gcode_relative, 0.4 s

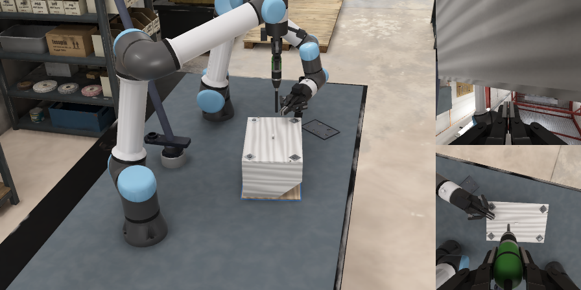R 409 47 441, 0 0 -100, 22 -97 0, 35. L 425 135 207, -34 -93 -11, 94 -34 0, 2. Camera 736 -1582 1143, -28 80 -53, 95 29 -6

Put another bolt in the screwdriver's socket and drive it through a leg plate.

T1 G91 G1 X-0.5 Y41.0 Z-11.6 A0.1 B-0.3 C2.4 S25.0
T2 G91 G1 X0.0 Y-0.3 Z-0.4 A0.0 B0.0 C0.0 S0.0
